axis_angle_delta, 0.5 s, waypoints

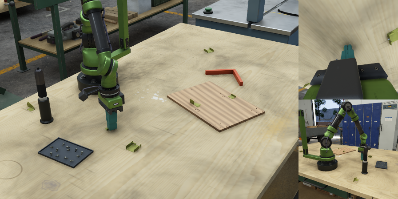R 272 -223 777, 0 0 -100, 91 -42 0, 0. Camera 1064 -1059 1503, -53 70 -48, 80 59 -2

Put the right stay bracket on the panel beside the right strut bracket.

position: 1.5 1.4 3.6; rotation: 0.00 0.00 -1.00 5.7; gripper: 0.0
